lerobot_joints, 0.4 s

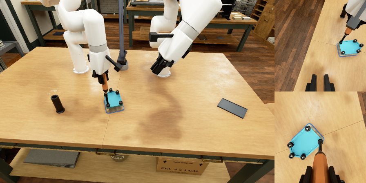R joints 13 14 26 98 -7 69 -28, 495 -12 1001, -1 0 -100, 93 -37 0, 27. L joints -9 0 5 103 36 73 -89, 574 239 1120, 15 -56 -82, -97 -26 0, 11. Camera 1093 190 1427, -76 -5 -64, -7 100 1
{"right_j1.pos": 13.3, "right_j2.pos": 14.2, "right_j3.pos": 25.8, "right_j4.pos": 98.4, "right_j5.pos": -6.6, "right_j6.pos": 69.2, "right_j7.pos": -27.8, "right_grip.pos": 30, "left_j1.pos": -8.8, "left_j2.pos": 0.1, "left_j3.pos": 4.9, "left_j4.pos": 102.7, "left_j5.pos": 36.3, "left_j6.pos": 73.2, "left_j7.pos": -88.7, "left_grip.pos": 13}

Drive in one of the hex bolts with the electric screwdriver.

{"right_j1.pos": 13.3, "right_j2.pos": 14.1, "right_j3.pos": 25.8, "right_j4.pos": 98.9, "right_j5.pos": -6.7, "right_j6.pos": 68.6, "right_j7.pos": -27.7, "right_grip.pos": 0, "left_j1.pos": -8.8, "left_j2.pos": 0.1, "left_j3.pos": 4.9, "left_j4.pos": 102.7, "left_j5.pos": 36.3, "left_j6.pos": 73.2, "left_j7.pos": -88.7, "left_grip.pos": 13}
